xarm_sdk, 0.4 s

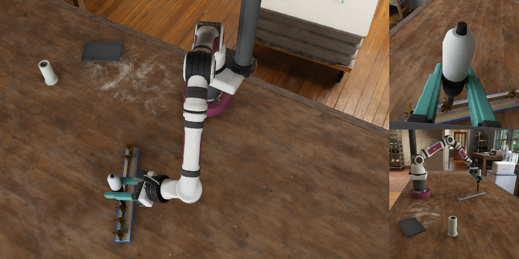R 491 -28 902, 21 -86 -47, -97 -24 0, 30. Camera 763 382 1848, -48 -27 -84, -49 87 -1
arm.set_servo_cartesian([491.2, -28.0, 901.6, 179.8, -62.2, -75.7])
arm.set_gripper_position(315)

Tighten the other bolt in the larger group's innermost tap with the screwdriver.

arm.set_servo_cartesian([490.9, -28.3, 897.1, 180.2, -62.0, -76.1])
arm.set_gripper_position(0)
